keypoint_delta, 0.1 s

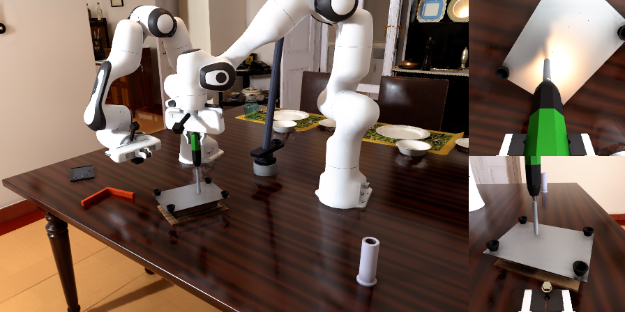R -333 478 1331, 75 10 -65, -66 0 -76, 2. L -135 385 1196, 0 100 -1, -90 0 43, 28. Camera 632, -1 35 94, 100 2 0

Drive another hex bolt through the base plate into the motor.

R500500500497500497503500503 L500501500525500488475500512
